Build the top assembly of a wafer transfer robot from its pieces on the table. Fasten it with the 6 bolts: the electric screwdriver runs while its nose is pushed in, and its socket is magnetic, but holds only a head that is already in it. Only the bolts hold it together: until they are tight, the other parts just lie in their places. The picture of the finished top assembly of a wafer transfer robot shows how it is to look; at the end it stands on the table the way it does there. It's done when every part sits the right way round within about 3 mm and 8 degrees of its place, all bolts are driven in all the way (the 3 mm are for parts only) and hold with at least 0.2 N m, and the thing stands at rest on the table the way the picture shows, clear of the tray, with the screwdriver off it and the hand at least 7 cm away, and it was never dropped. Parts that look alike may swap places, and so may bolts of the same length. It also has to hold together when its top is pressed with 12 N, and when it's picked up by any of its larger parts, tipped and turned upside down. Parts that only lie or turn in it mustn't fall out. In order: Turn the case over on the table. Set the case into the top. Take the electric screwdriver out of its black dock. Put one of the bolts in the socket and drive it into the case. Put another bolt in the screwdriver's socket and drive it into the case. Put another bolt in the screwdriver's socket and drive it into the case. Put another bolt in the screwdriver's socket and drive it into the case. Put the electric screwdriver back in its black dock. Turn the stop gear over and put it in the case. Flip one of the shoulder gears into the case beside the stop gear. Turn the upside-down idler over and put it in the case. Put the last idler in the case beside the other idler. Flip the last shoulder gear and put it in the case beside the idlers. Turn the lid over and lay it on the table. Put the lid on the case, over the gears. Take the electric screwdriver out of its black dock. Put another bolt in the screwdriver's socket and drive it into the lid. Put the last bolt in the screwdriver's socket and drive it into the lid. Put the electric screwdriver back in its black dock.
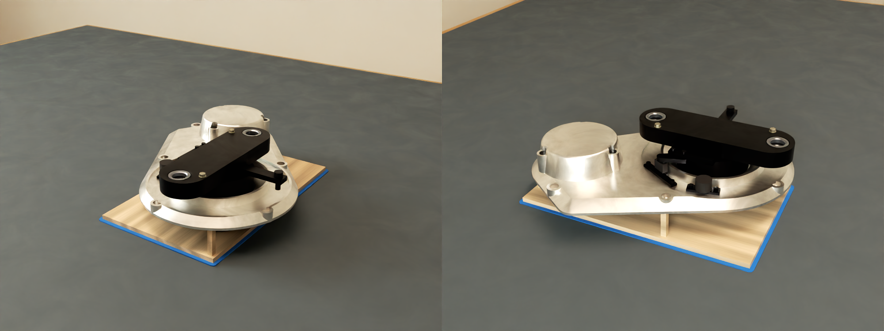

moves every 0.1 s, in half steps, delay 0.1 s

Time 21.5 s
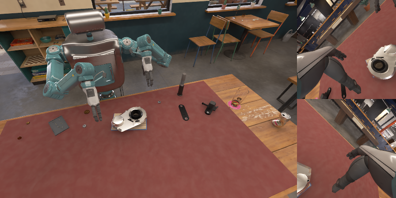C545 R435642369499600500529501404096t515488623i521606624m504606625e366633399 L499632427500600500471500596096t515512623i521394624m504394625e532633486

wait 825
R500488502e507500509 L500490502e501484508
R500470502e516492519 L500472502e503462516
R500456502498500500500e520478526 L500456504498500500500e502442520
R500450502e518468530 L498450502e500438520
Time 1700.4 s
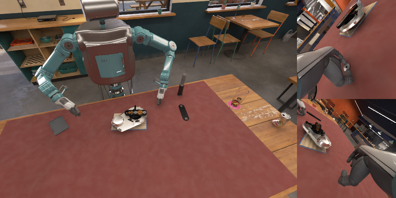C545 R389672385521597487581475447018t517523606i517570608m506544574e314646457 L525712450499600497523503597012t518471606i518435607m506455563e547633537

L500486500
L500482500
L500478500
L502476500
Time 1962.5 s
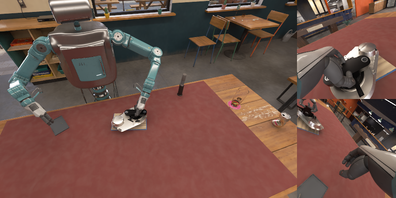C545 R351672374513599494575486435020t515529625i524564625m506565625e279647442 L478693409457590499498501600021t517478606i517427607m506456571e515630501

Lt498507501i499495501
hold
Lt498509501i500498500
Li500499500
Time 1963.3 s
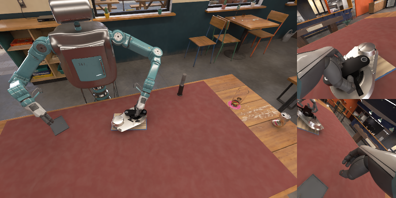C545 R351672374513599494575486435020t515529625i524564625m506565625e279647442 L478693409457590499498500600035t515489608i516421608m506457574e515630501

L500468500t501497499
hold
hold
hold
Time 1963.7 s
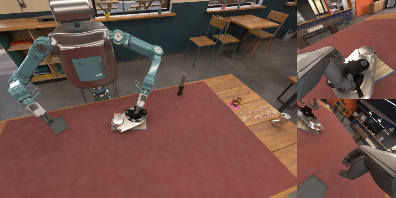C545 R351672374513599494575486435020t515529625i524564625m506565625e279647442 L478688409457590499498501600031t516485607i516422608m506457574e516628502

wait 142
L502492500
L502478498
L500466498
L500464500
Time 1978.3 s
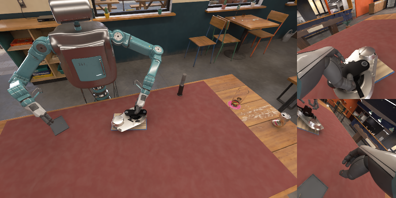C545 R351672374513599494575486435020t515529625i524564625m506565625e279647442 L478686409457590499498501600031t516485607i516422608m506457574e516627502

L500472500
hold
hold
hold
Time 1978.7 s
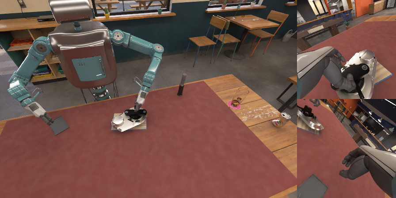C545 R351672374513599494575486435020t515529625i524564625m506565625e279647442 L478680409457590499498501600031t516485607i516422608m506457574e517624503

L500500500
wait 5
B498505500
B494514500
B490525500
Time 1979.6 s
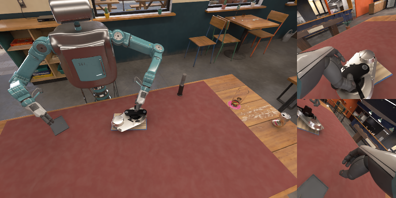C545 R352672374513599494575486435020t515529625i524564625m506565625e280647442 L479680410457590499498501600031t516485607i516422608m506457574e518624503

B486536501
B482545501
B479552501
B477556500
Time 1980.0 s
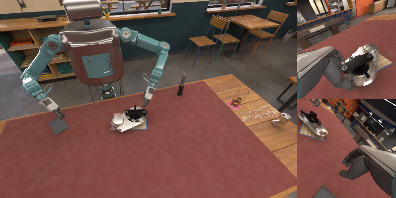C545 R367672386513599494575486435020t515529625i524564625m506565625e292647452 L494680421457590499498501600031t516485607i516422608m506457574e530624513

B476558501
B476558501
B478555501
B480550500
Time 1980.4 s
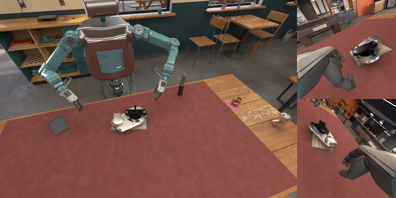C545 R389672403513599494575486435020t515529625i524564625m506565625e314647469 L516680439456590498498501600031t516485607i516422608m506457574e552624531

B483542500
B486533501
B490523501
B495513500
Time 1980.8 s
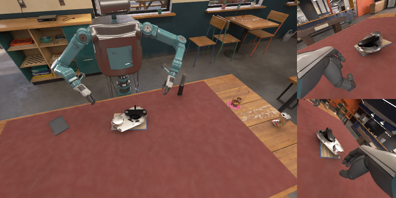C545 R404672415512599494575486436020t515529625i524564625m506565625e330647482 L531680451456590498498501600031t516485607i516422608m506457574e568624544

hold
L498500498
hold
hold
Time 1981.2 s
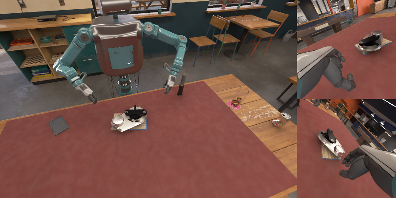C545 R405672416513599494575486436020t515529625i524564625m506565625e333647484 L532680452457590498498501600031t516485607i516422608m506457574e571624546

hold
hold
hold
hold
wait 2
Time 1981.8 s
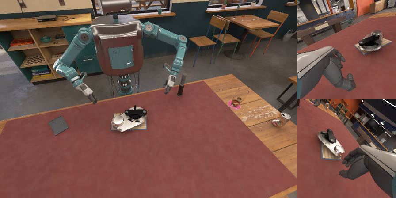C545 R405672416513599494575486436020t515529625i524564625m506565625e333647484 L532680452457590498498501600031t516485607i516422608m506457574e571624546

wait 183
Le496512504
Le489528507
Le483540509
Le479546508
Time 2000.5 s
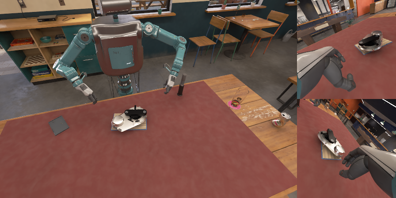C545 R405672416513599494575486436020t515529625i524564625m506565625e333647484 L532680452456590498498501600031t516485607i516422608m506457574e570627547

Le475548508
Le471552506
Le466556503
Le462560501
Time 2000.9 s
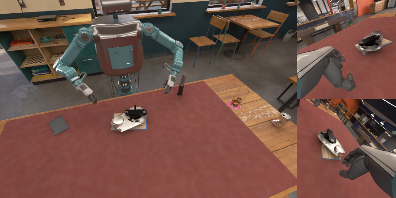C545 R405672416513599494575486436020t515529625i524564625m506565625e333646484 L532680452456590498498501600031t516485607i516422608m506457574e565637549

Le456560496
Le451560492
Le458546492
hold
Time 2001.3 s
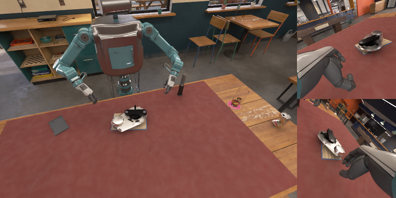C545 R405672416513599494575486436020t515529625i524564625m506565625e333647484 L532680452456590498498501600031t516485607i516422608m506457574e555650548

hold
hold
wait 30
Lt502499501
Lt519491504i502499499m500498505
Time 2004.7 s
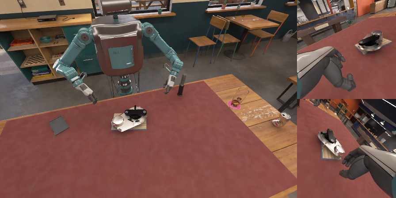C545 R405672416513599494575486436020t515529625i524564625m506565625e333647484 L532680452457590498498501600031t516485607i516422608m506457574e553652548

Lt542471501i503498498m499491518
Lt550451489i506498497m498476529
Lt535437474m499469528
Lt511445470m499468519
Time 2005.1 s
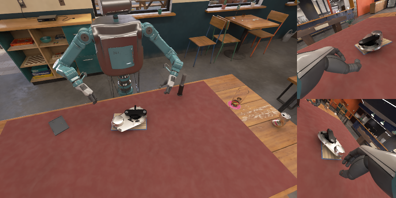C545 R405672416513599494575486436020t515529625i524564625m506565625e333647484 L532680452457590498498501600005t564452606i520420605m504443598e553652548

Lt497464478i502499500m501481508
Lm500489503
Lt495493496
Lt496497500
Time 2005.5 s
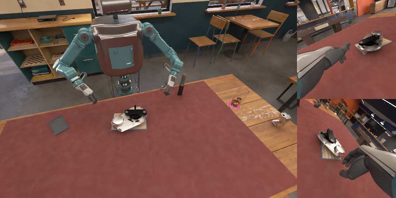C545 R405672416513599494575486436020t515529625i524564625m506565625e333647484 L532680452457590498498501600000t567406580i523419605m505417611e553652548

hold
hold
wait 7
L502488500500500504500
L504470502499498508500
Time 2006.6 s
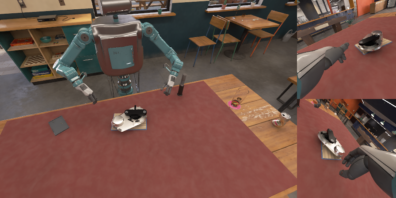C545 R405672416513599494575486436020t515529625i524564625m506565625e333647484 L532680452457590498498501600000t564404580i523419605m505416611e553652548

L510452505497494516500
L515442509494492526500
L525438512493492532500
L537438515493490534500
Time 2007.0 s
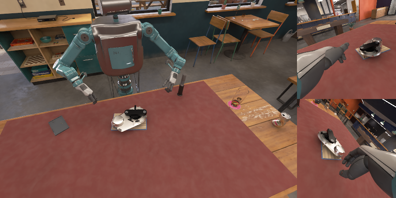C545 R405672416513599494575486436020t515529625i524564625m506565625e333647484 L534671453447584494494503600000t564404580i523419605m505416611e555651549

L546444520493490536500
L554452527495490536500e496502518
L560460531495490536500
L563470533493490536500
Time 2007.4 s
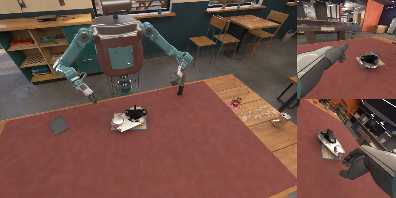C545 R405672416513599494575486436020t515529625i524564625m506565625e333647484 L542658457428568486486505599000t564404580i523419605m505416611e555650554

L565478534493490536500
L567486534493490536500
L567494536493490536500
L569500538493492536500
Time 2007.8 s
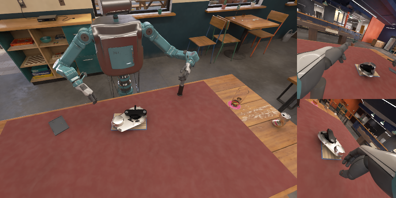C545 R405672416513599494575486436020t515529625i524564625m506565625e333647484 L556652464414546477477506597000t564404580i523419605m505416611e553651556

L569506538495492536500
L571512536495490536500
L565522534493490536500
L558530529493490534500
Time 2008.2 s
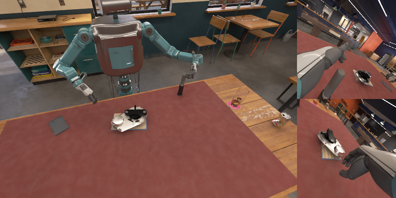C545 R405672416513599494575486436020t515529625i524564625m506565625e333647484 L570652472407521469468503595000t564404580i523419605m505416611e553652555

L536540521496492526500
L513544511499496516500
L500532504499498508500
L498514500500500504500
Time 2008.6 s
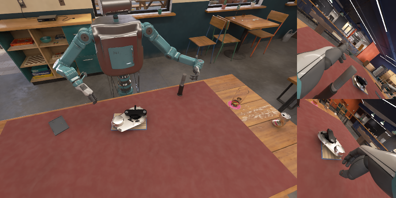C545 R405672416513599494575486436020t515529625i524564625m506565625e333647484 L579659477407501463463501593000t564404580i523419605m505416611e553652551

hold
hold
hold
hold
hold
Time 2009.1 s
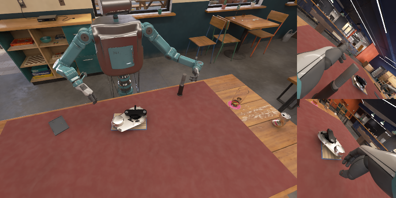C545 R405672416513599494575486436020t515529625i524564625m506565625e333647484 L578661477407499463463500593000t564404580i523419605m505416611e553653551

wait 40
L496500500
L480500496
L464500493
L455498490
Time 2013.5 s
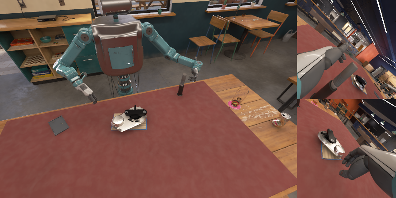C545 R405672416513599494575486436020t515529625i524564625m506565625e333647484 L576661476407500463463500593000t564404580i523419605m505416611e551654552

L451498490500498500500
L449498492
L450498496
L458500498
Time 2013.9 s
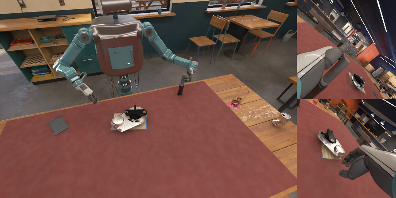C545 R405672416513599494575486436020t515529625i524564625m506565625e333647484 L565661474407500462462500593000t564404580i523419605m505416611e544659557

L468502499
L482500498
hold
hold
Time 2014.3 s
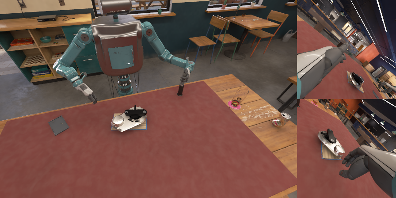C545 R405672416513599494575486436020t515529625i524564625m506565625e333647484 L559661474408500462462500592000t564404580i523419605m505416611e540662560

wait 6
Li500507495m500507495
L500502500
Lt499500499i500506496m500507496
L500502498i499505497m500506497
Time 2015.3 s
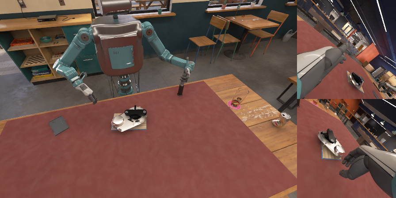C545 R405672416513599494575486436020t515529625i524564625m506565625e333647484 L560661474408500462462500592000t564404580i523425601m505421607e540662560

L500500496t498499499i499506497m500506496
L501500492t495497499i499506496m500507496
L499500492t494497499i500506496m500507495
L499502492t494497499i500506496m500507495
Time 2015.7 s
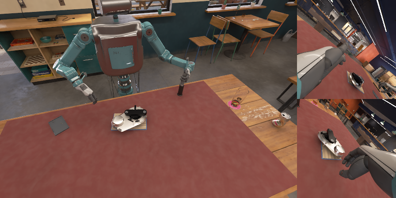C545 R405672416513599494575486436020t515529625i524564625m506565625e333647484 L560661473407500462462500593000t562403579i522431597m505428603e540662559

L499502492i500504497m500504497
L499500492t497499499i500505496m500505495
L499500494i500505496m500505495
L498500496t501501500i500503497m500504496
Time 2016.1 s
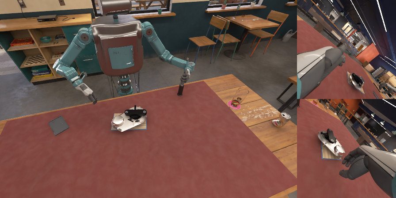C545 R405672416513599494575486436020t515529625i524564625m506565625e333647484 L559661471408500462462500592000t556400578i522437593m505435598e540662558

Li500503497m500503496
Lt505502501i500503497m500503496
Li500503497
Li500503497m500503496
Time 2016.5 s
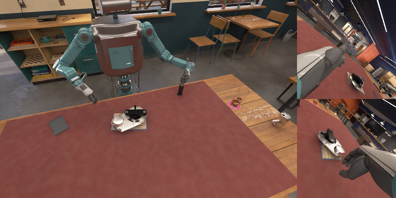C545 R405672416513599494575486436020t515529625i524564625m506565625e333647484 L559661471408500462462500592000t557401578i522442589m505440592e540662558

Lt502501501i500503496m500503496
Lt504502501m501502496
Li500502496m501502496
Li500502496m500502496
